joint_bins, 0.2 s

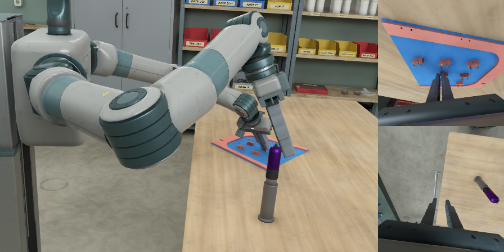R joints 101 66 -76 117 -99 100 -122, 585 -419 312, 40 -14 -90, 19 98 -6, 27. L joints 72 32 -84 86 -146 89 107, 790 290 32, 50 41 -76, -73 67 -13, 6. Torso joints 628. Base. Camera 257 -1200 632, 14 94 -33, 99 -13 6

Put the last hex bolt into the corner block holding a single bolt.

128 128 128 128 128 128 128 54 128 128 128 128 128 128 128 0 128 128 128 128
